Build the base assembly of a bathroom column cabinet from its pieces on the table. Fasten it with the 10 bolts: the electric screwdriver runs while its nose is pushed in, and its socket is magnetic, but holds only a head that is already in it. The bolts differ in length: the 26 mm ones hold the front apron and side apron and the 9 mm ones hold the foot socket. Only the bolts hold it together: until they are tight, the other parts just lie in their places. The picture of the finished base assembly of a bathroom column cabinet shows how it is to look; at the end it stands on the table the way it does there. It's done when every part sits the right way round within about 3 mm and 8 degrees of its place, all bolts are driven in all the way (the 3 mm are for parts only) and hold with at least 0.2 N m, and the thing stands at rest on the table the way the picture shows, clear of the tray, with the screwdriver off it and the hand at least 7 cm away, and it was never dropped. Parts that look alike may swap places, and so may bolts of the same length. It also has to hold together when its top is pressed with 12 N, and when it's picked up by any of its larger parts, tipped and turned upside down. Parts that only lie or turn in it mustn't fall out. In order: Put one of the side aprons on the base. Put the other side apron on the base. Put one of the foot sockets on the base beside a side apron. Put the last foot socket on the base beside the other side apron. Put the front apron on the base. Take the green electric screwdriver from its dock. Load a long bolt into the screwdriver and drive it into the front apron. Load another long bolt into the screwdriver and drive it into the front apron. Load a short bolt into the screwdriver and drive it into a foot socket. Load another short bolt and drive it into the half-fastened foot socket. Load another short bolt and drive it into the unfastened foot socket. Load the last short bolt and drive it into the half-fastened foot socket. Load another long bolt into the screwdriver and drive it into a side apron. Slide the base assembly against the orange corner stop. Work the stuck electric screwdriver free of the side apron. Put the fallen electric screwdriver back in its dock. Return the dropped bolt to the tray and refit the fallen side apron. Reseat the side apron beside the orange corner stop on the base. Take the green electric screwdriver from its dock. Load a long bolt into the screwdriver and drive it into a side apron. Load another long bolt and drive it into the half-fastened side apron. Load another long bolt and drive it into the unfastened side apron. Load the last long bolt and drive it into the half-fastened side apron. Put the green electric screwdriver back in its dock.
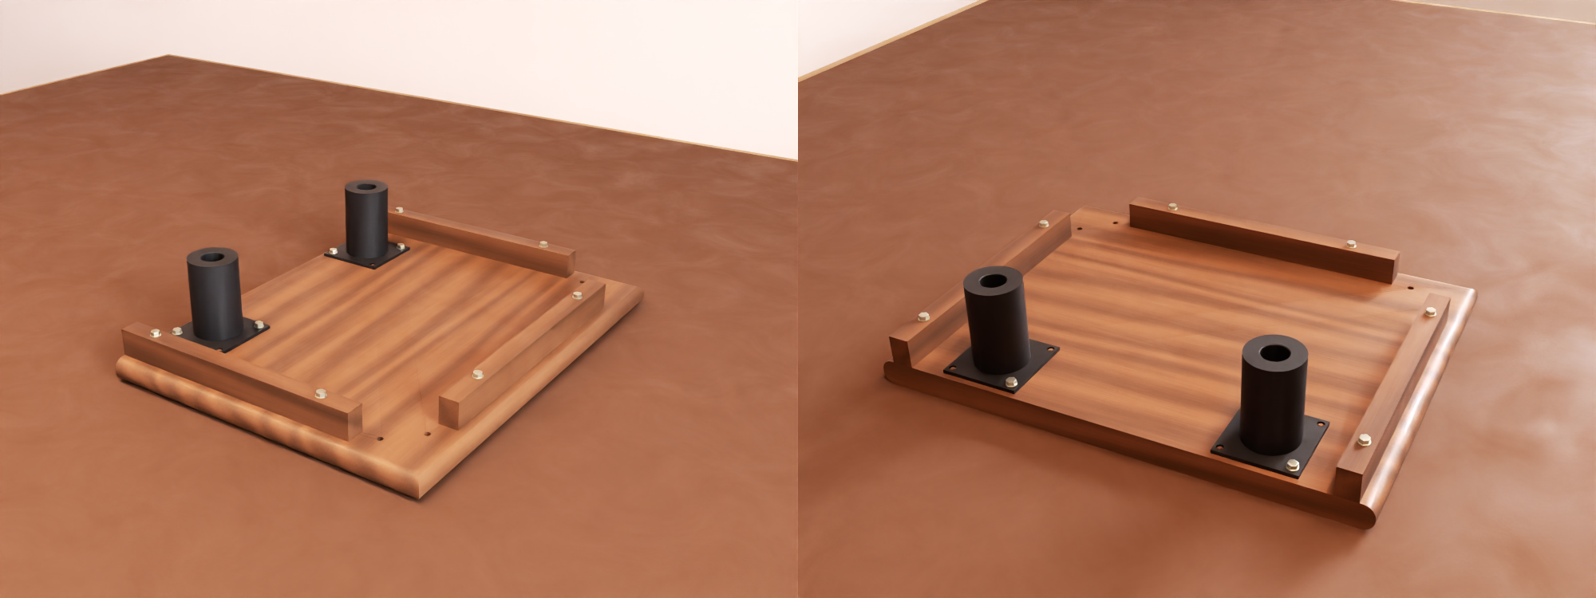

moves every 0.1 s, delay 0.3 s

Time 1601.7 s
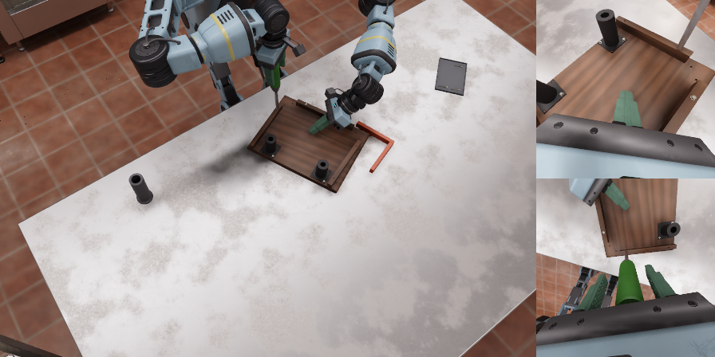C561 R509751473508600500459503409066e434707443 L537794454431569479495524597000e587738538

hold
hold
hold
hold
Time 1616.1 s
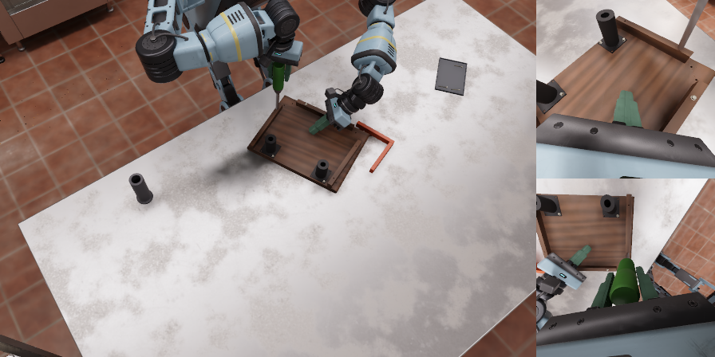C561 R511751470500600501402500520036e439704443 L537794454431569479495525597000e587738538

R503501500500482500500
R503501499500482500500e503498500
R503501500500482500500 Le496505500
R502501500500482500500
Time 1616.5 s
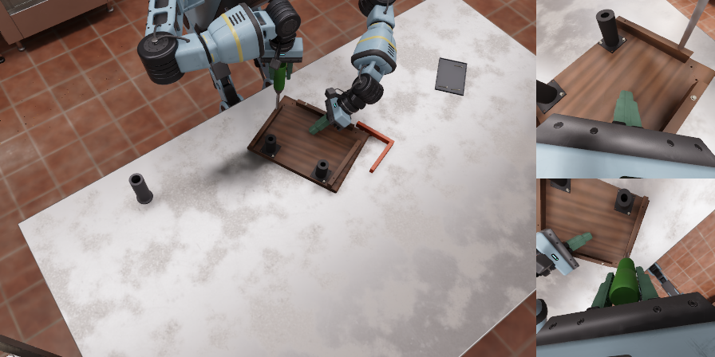C561 R512751471500600501400500491036e440705443 L537794454431569479495525597000e587738538

R503501500500482500500
R502503500500482501500
R502500500500482500500
R502500500500482500500
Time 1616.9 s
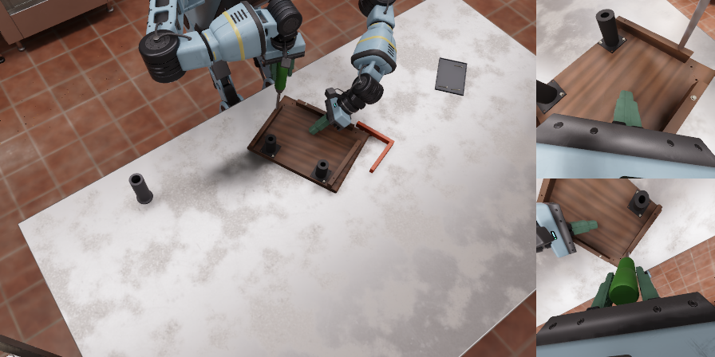C561 R513751471500600501407501464036e441704443 L537794454431569479495525597000e587738538

R501501500500481500500
R501501500501481500500
R501501500501482500500
R501501500500482500500
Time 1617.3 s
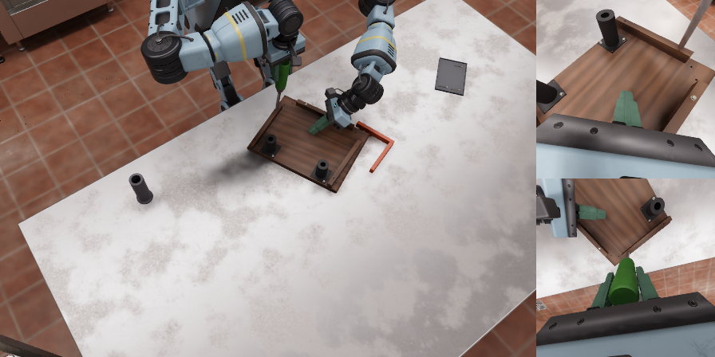C561 R513751472500600501421500439036e442705443 L537794454431569479495525597000e587738538

R501501501500482500500
R501501501500482500500
R501502500500482501500
R501502500500482501500
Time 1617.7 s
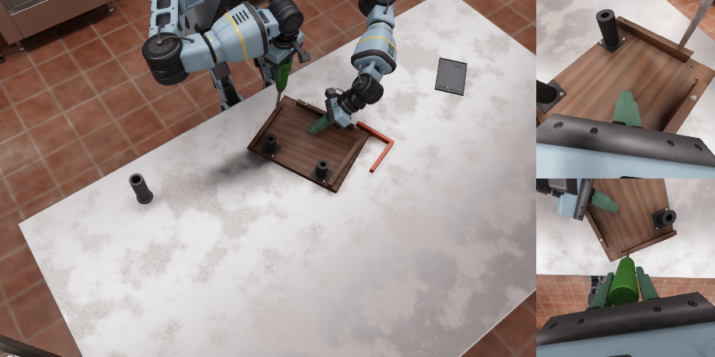C561 R513751473500600501441501419036e442706443 L537794454431569479495525597000e587738538

R501502500500482500500
R500501500500486500500
hold
R501501499501499500500
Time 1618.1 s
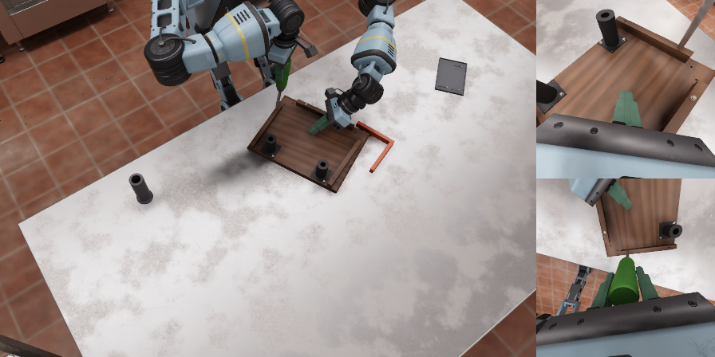C561 R513751474499600501466501406037e443707443 L537794454431569479495525597000e587738538

hold
R501501498500500500500
hold
hold
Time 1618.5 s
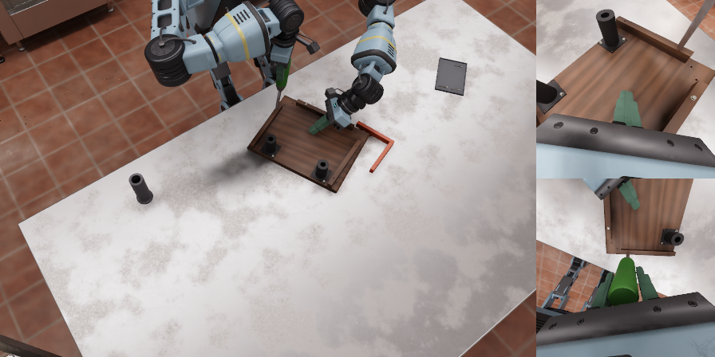C561 R513751474499600502475501403036e443707443 L537794454431569479495525597000e587738538

hold
hold
hold
hold
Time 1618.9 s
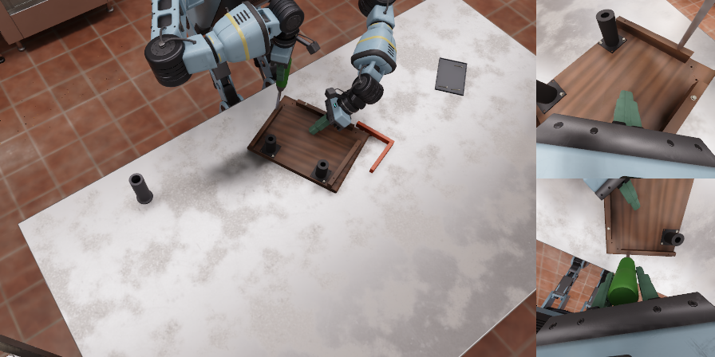C561 R513751474499600501475501403036e443707443 L537794454431569479495525597000e587738538

hold
hold
hold
hold
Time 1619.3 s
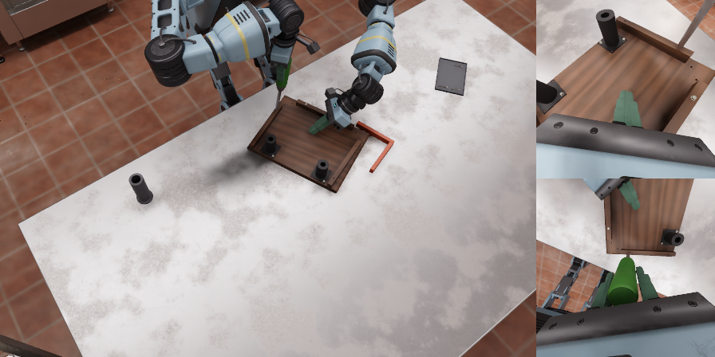C561 R513751474499600501475501403036e443707443 L537794454431569479495525597000e587738538

hold
hold
hold
hold
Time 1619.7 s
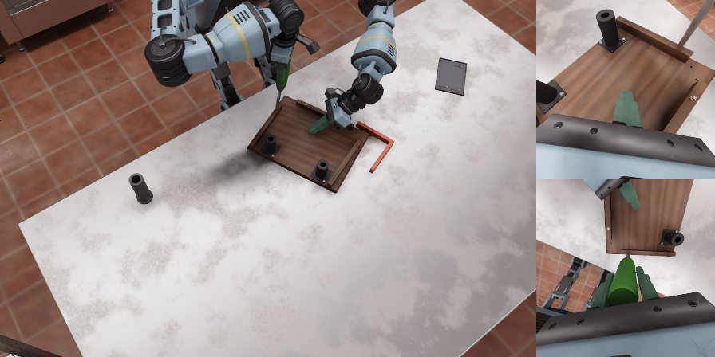C561 R513751474499600501475501403036e443707443 L537794454431569479495525597000e587738538

hold
hold
hold
hold
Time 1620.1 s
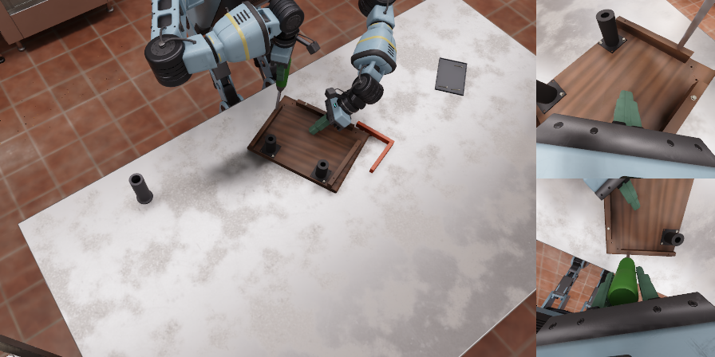C561 R513751474499600501475501403036e443707443 L537794454431569479495525597000e587738538

hold
R501500498
R501501498
R501501499
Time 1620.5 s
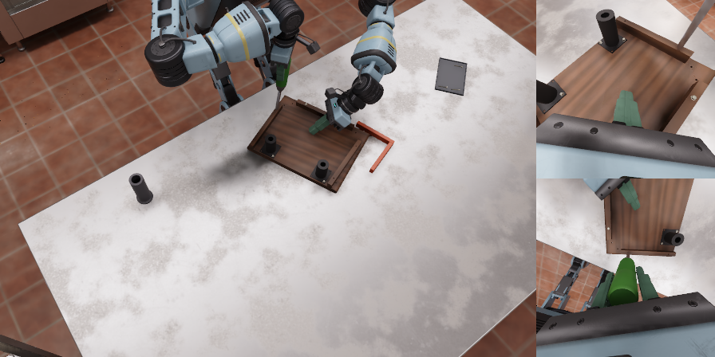C561 R513751474499600501475501403036e443707443 L537794454431569479495525597000e587738538

R500502499
hold
R501500498
R501501498
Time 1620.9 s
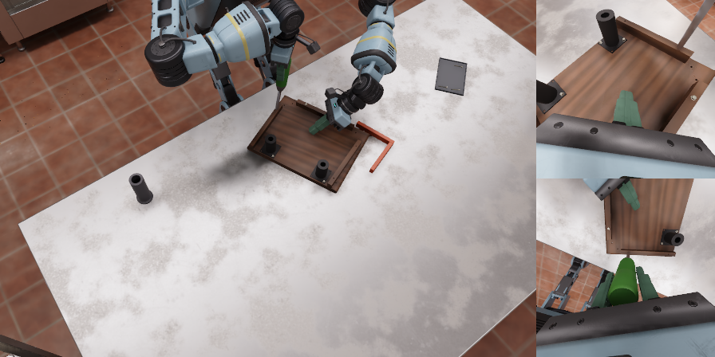C561 R513751474499600501475501403036e443707443 L537794454431569479495525597000e587738538

hold
hold
hold
hold
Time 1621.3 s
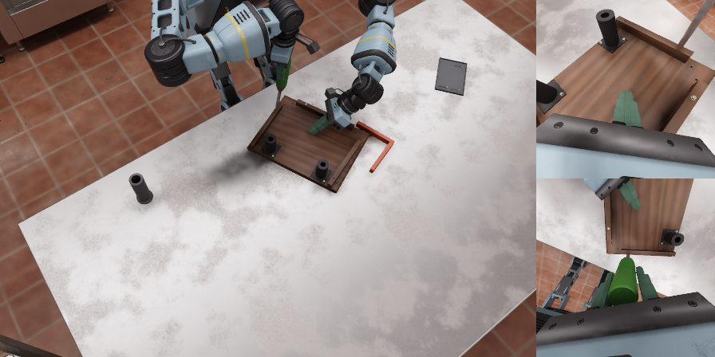C561 R513751474499600501475501403036e443707443 L537794454431569479495525597000e587738538

hold
hold
hold
hold
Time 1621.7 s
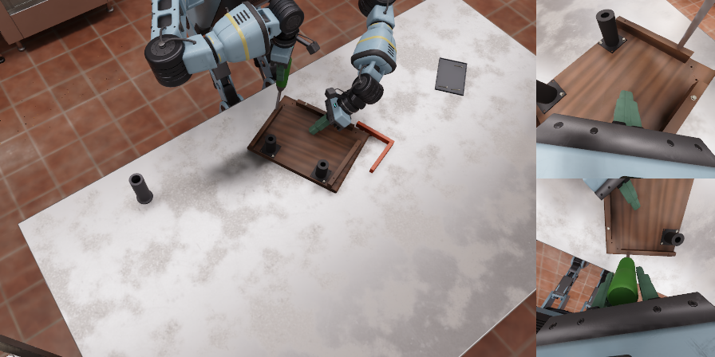C561 R513751474499600501475501403036e443707443 L537794454431569479495525597000e587738538

hold
hold
hold
hold
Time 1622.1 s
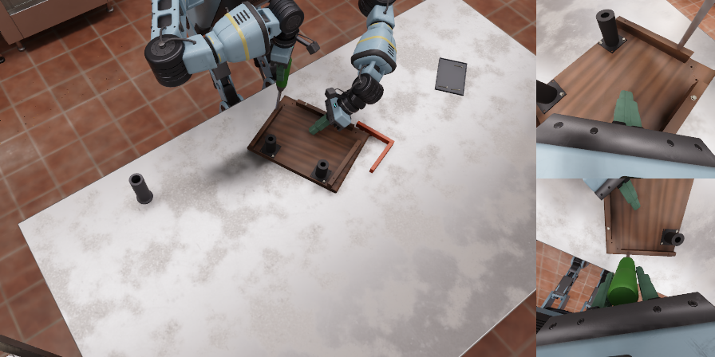C561 R513751474499600501475501403036e443707443 L537794454431569479495525597000e587738538

hold
hold
hold
hold
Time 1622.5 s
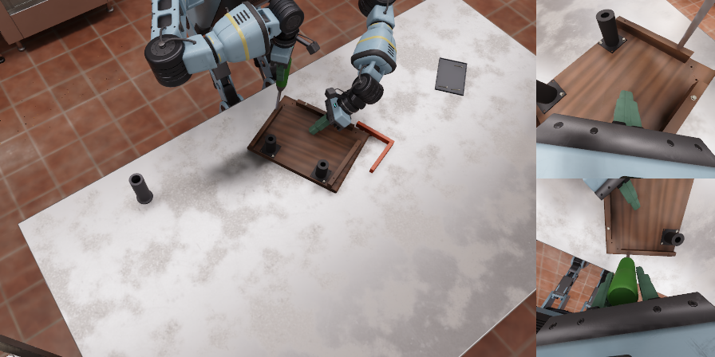C561 R513751474499600501475501403036e443707443 L537794454431569479495525597000e587738538

hold
hold
hold
R501501498500500500530
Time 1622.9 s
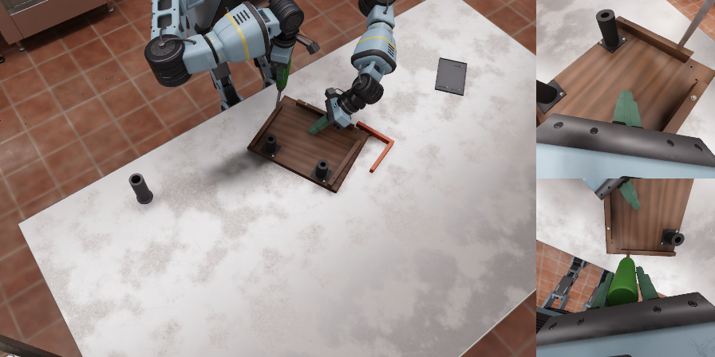C561 R513751474499600501475501403036e443707443 L537794454431569479495525597000e587738538

hold
hold
hold
R501500499501504500500
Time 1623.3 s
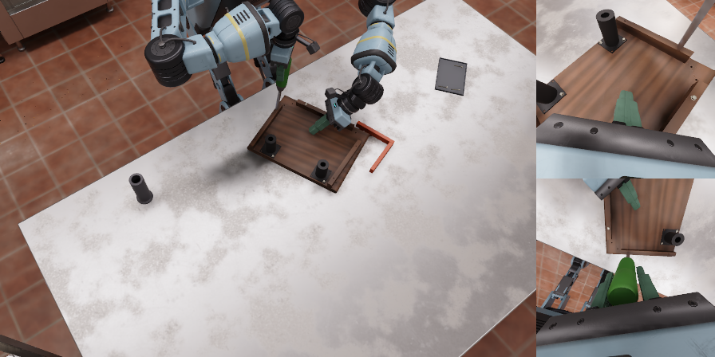C561 R513751474499600501475501403052e443707443 L537794454431569479495525597000e587738538

R501500499500519500500
R501500498500534500500e500494500
R501500498500540500500 Le497505500
R501500498500541500500
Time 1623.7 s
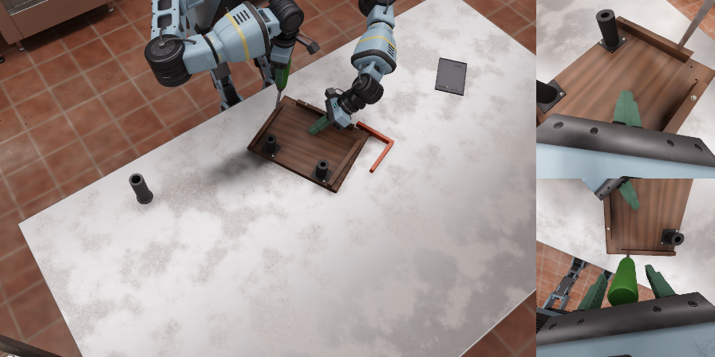C561 R513751474499600501469501405066e443707443 L537794454431569479495525597000e587738538

R502500498500540500500
R501503499501540500500
R501501498501541500500
R501501498500541500500
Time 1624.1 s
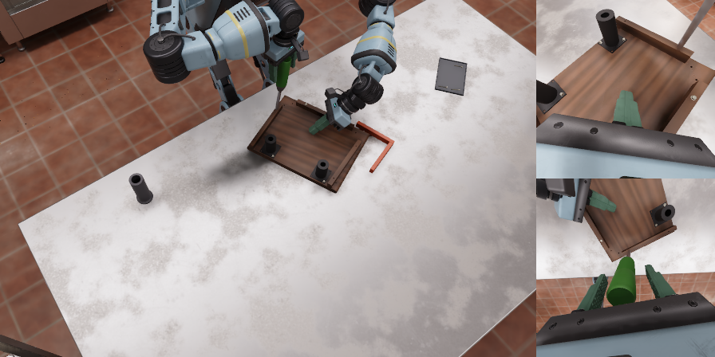C561 R513751474500600501420500440066e443704444 L537794454431569479495525597000e587738538

R501501498500541500500
R500500499500540500500
R500500498500541500500e498495500
R500501498500541500500
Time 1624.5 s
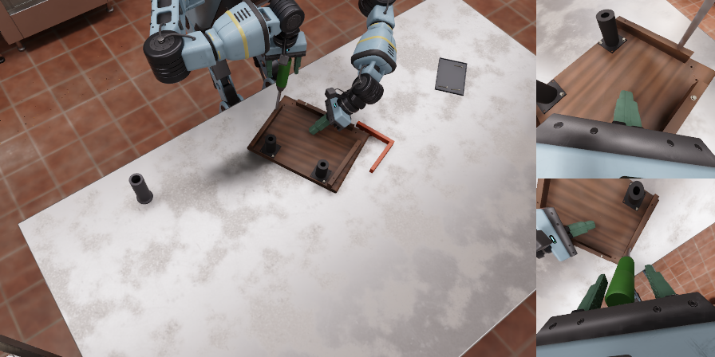C561 R514751474500600501400500498066e443704444 L537794454431569479495525597000e587738538

R501501499501541500500
R501501499500541500500
R501501498500541500500e499494501
R501501498500540500500 Le495503500
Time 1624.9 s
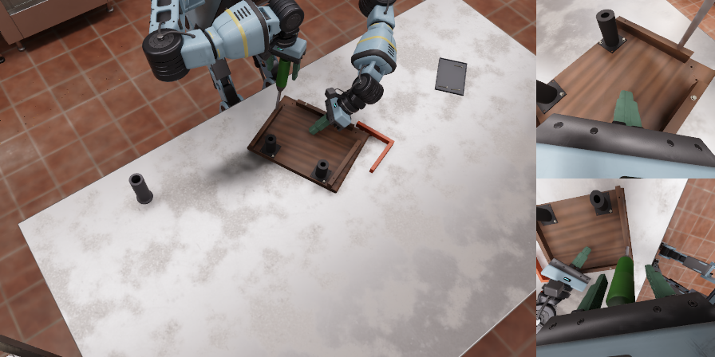C561 R513751474500600500418499557066e443702444 L537794454431569479495525597000e587739539

R501502498500540500500e499496500
R501503499501541500500
R501499498500541499500
R500501498500537500500
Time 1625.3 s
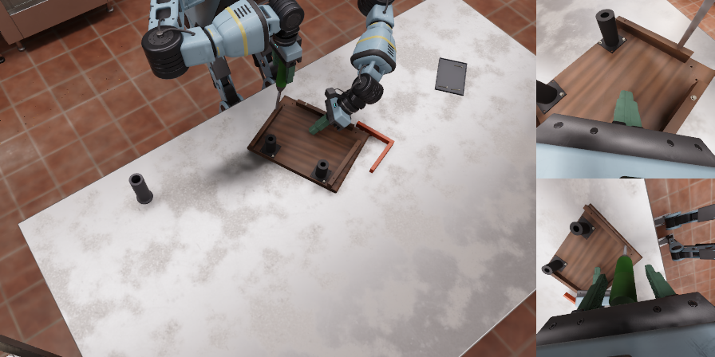C561 R513751474499600500467499595066e443701444 L537794454431569479495525597000e587738538

R500501498500521500500
hold
R501501498500501500500
hold
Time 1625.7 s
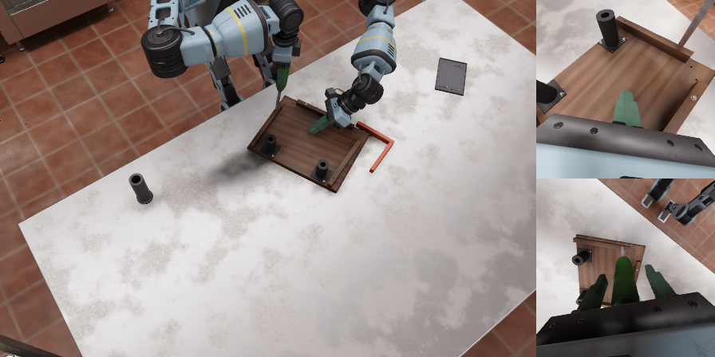C561 R513751474500600500523500597066e442700444 L537794454431569479495525597000e587738538

hold
hold
hold
hold
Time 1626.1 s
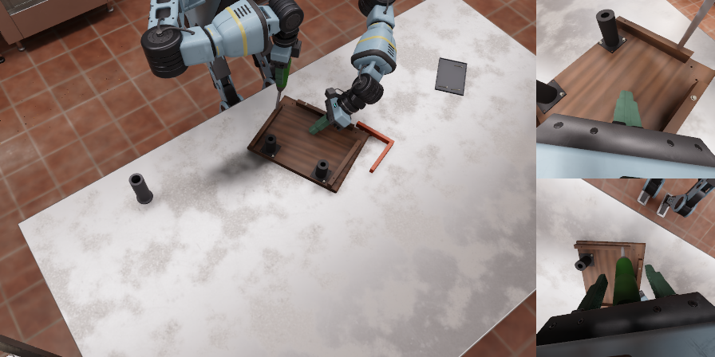C561 R513751474500600500526500597066e442700444 L537794454431569479495525597000e587738538

hold
hold
hold
hold
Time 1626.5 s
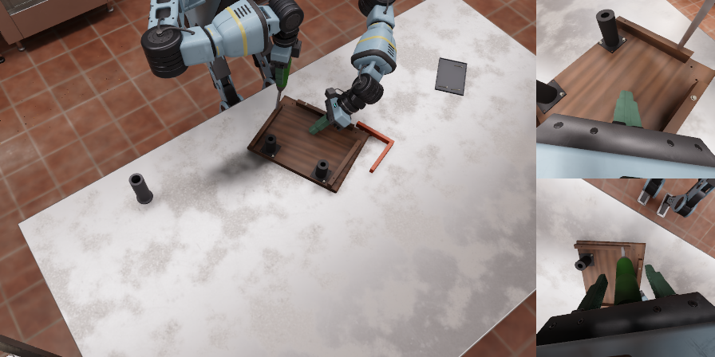C561 R513751474500600500525500597066e442700444 L537794454431569479495525597000e587738538

hold
hold
hold
hold
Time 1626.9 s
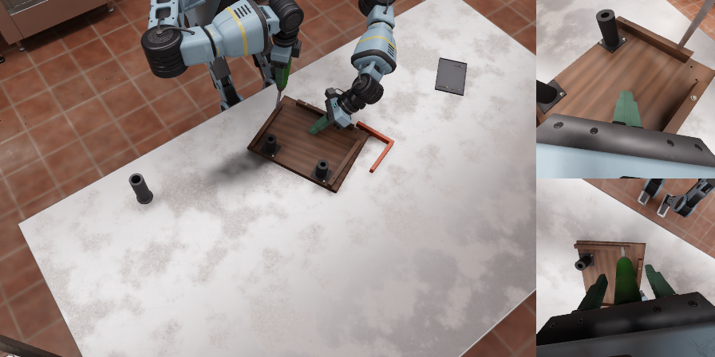C561 R513751474500600500525500597066e442700444 L537794454431569479495525597000e587738538

hold
hold
hold
hold
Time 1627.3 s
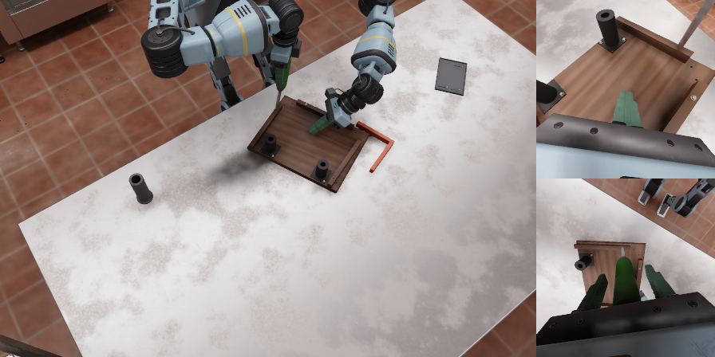C561 R513751474500600500525500597066e442700444 L537794454431569479495525597000e587738538

hold
hold
hold
hold
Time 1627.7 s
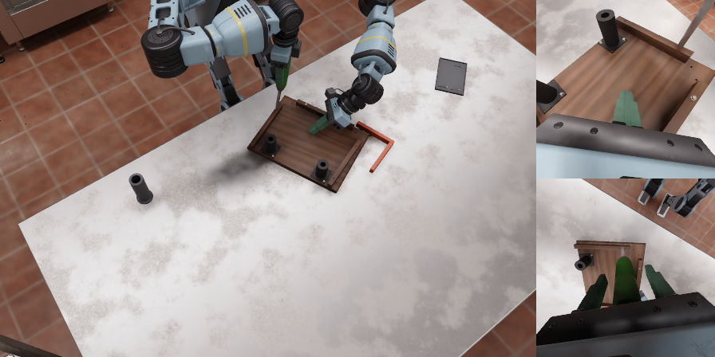C561 R513751474500600500525500597066e442700444 L537794454431569479495525597000e587738538

hold
hold
hold
hold
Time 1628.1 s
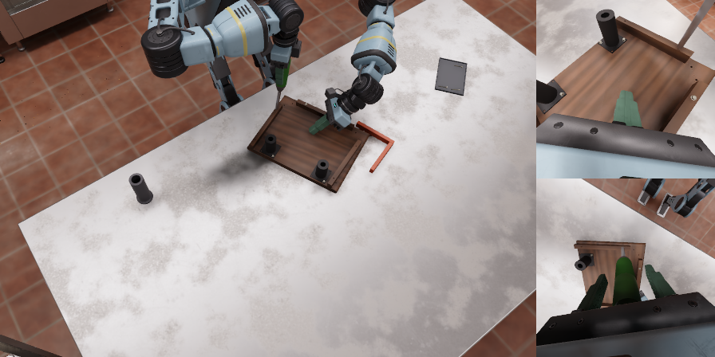C561 R513751474500600500525500597066e442700444 L537794454431569479495525597000e587738538

hold
hold
hold
hold
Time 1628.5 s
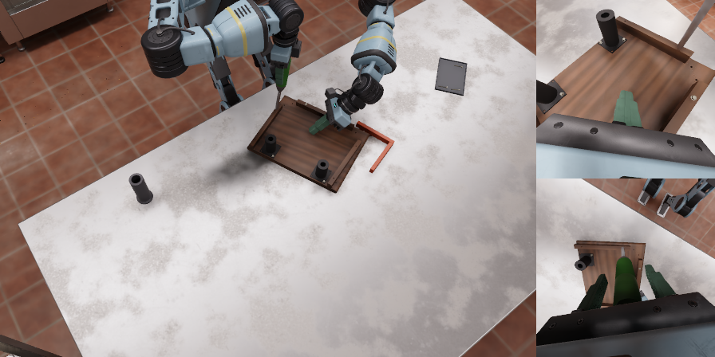C561 R513751474500600500525500597066e442700444 L537794454431569479495525597000e587738538

hold
hold
hold
hold
